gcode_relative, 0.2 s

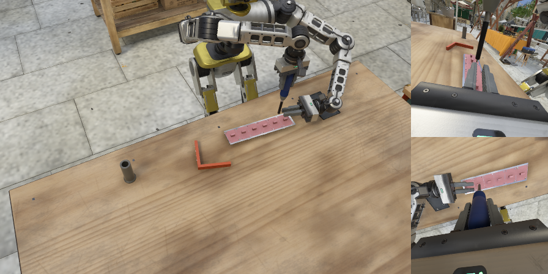R 437 30 1015, 0 0 -100, 0 -100 0, 32. L 437 65 846, -17 -99 -3, -99 17 0, 12. Base. Camera 1167 -568 1876, -56 21 -80, 35 94 0

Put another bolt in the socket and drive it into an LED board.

T1 G91 G1 X3.9 Y-30.5 Z-11.7 A0.0 B0.0 C0.0 S0.0
T2 G91 G1 X-2.1 Y-19.5 Z-5.8 A5.2 B-0.7 C0.7 S12.3
